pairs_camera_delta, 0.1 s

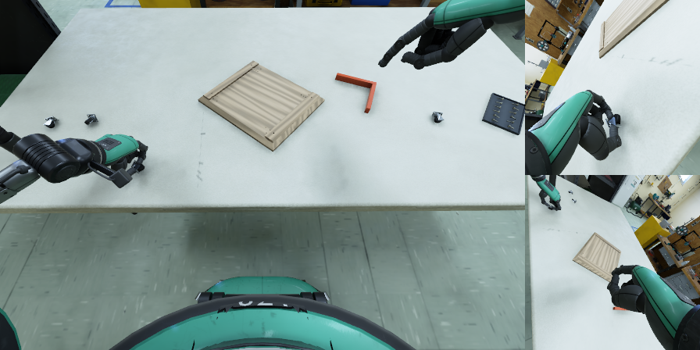R 269 -171 377, 0 50 87, -70 -62 36, 0, tips 32 78 94, 28 110 122, 5 41 64, -10 38 58, -22 37 55. L -324 -18 573, -16 45 88, -31 82 -48, 4, tips 18 -33 107, 19 -59 108, 6 -45 63, -10 -43 56, -22 -42 51. Base. Head 0 52. Camera 504, 0 -50 -87

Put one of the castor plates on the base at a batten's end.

R: position x=+0 y=+0 z=+0 thumb thumb_x=+0 thumb_y=+0 thumb_z=+0 middle middle_x=+0 middle_y=-1 middle_z=+1 ring ring_x=+0 ring_y=+0 ring_z=+0 little little_x=+0 little_y=+0 little_z=+0 | L: position x=+2 y=+1 z=+0 rotation rx=-2.0 ry=+9.1 rz=-5.2 grip=-4 thumb thumb_x=+1 thumb_y=-5 thumb_z=-3 index index_x=+1 index_y=+5 index_z=-2 middle middle_x=+0 middle_y=+0 middle_z=+1 ring ring_x=+0 ring_y=+0 ring_z=+0 little little_x=+1 little_y=+1 little_z=+0
